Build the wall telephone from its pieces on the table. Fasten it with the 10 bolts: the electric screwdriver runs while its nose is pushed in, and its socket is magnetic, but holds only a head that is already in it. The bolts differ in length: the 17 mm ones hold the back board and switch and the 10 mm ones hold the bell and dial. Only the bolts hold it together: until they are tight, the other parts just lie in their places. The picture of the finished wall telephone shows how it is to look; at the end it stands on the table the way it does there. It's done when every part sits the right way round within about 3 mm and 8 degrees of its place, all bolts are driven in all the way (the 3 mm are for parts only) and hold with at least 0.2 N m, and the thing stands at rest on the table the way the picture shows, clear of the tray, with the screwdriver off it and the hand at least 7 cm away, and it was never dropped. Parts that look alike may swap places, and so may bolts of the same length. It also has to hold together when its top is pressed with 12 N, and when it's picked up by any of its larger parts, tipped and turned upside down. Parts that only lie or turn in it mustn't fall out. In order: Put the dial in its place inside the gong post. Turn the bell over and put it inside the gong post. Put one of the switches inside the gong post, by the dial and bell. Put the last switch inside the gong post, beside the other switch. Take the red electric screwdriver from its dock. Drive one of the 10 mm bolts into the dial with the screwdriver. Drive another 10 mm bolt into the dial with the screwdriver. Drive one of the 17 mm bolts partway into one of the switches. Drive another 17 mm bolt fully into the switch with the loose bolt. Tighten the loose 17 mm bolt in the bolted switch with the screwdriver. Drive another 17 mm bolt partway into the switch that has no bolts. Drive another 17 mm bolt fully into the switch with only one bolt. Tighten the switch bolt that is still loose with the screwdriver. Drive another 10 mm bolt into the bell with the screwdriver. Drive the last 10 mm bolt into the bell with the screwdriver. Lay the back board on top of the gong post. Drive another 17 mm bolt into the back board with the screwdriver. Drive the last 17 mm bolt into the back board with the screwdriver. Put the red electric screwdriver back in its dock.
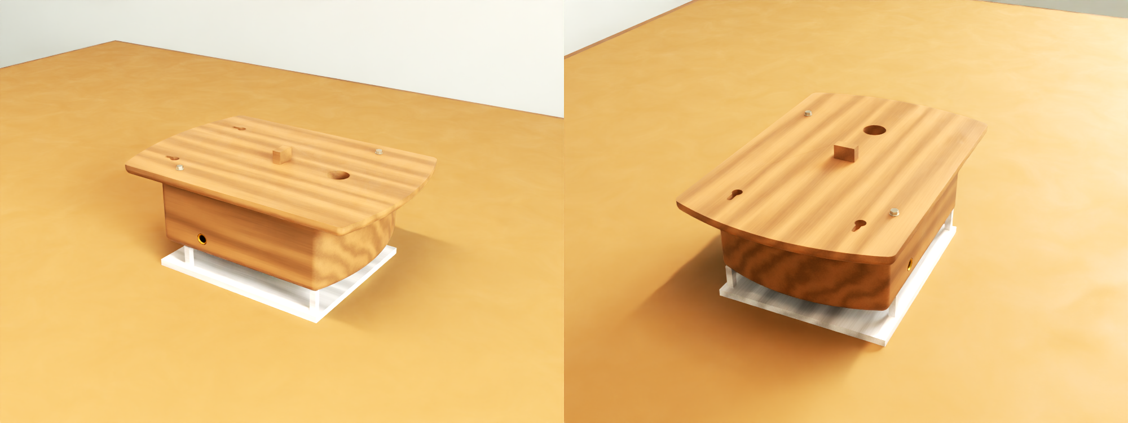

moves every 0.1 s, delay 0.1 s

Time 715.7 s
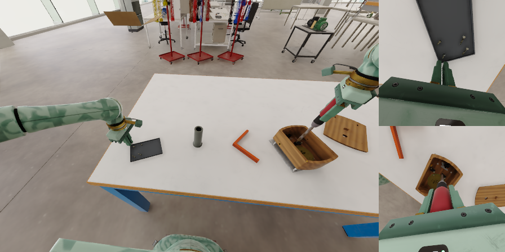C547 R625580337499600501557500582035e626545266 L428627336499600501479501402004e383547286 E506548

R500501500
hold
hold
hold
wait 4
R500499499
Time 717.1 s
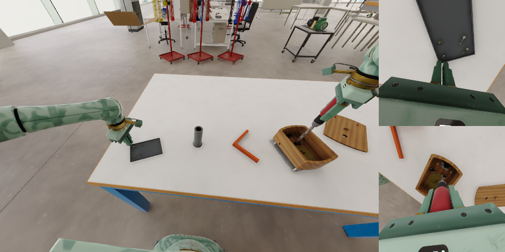C547 R625580337499600501557500582035e625544266 L428627336499600501479501402004e383547286 E506548

hold
R500500499
R500500499
R500500499
hold
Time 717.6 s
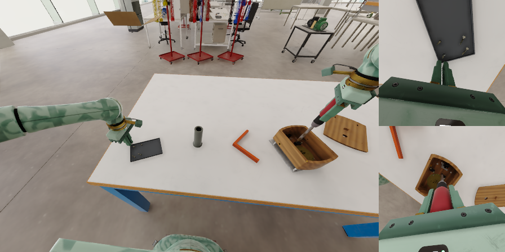C547 R625581337499600501557499582035e625545266 L428627336499600501479501402004e383547286 E506548

hold
hold
hold
hold
hold
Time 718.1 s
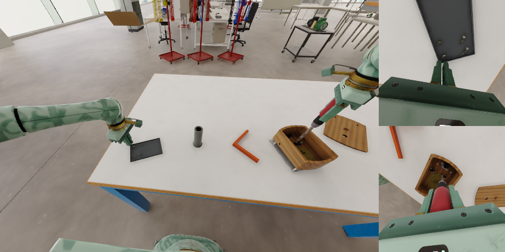C547 R625581337499600501557500582035e625545266 L428627336499600501479501402004e383547286 E506548

hold
R500499499
R499501499
R499502499
R500501499
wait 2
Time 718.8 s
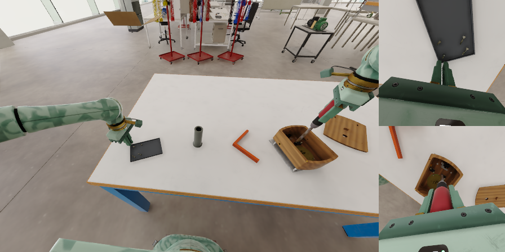C547 R625582337499600501557499582035e625545266 L428627336499600501479500402004e383547286 E506548

hold
hold
hold
hold
R500499500
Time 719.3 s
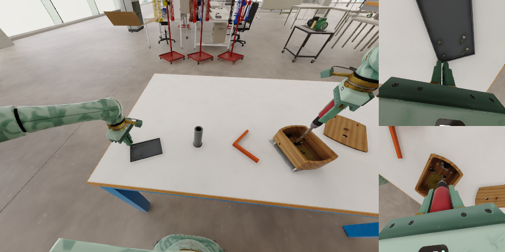C547 R625582337499600501557500582035e625545266 L428627336499600501479501402004e383547286 E506548

R500501500
R499504500
R499505499
R500506499
R500506499
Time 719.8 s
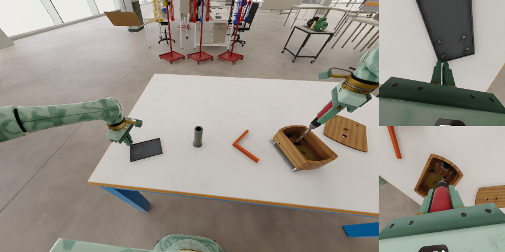C547 R625583338499600502557499582035e626546266 L428627336499600501479501402004e383547286 E506548

hold
hold
hold
hold
R501505500
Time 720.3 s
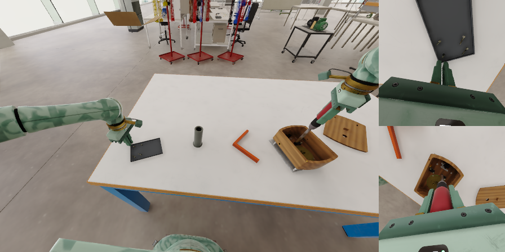C547 R625584337499600502557499582035e626546266 L428627336499600501479501402004e383547286 E506548

hold
hold
hold
hold
R500504500
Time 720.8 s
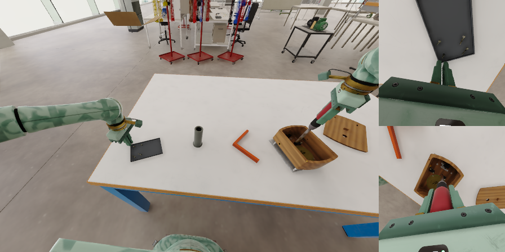C547 R625584338499600501557500582035e625547266 L428627336500600501479501402004e383547286 E506548

hold
hold
hold
R500505499
hold
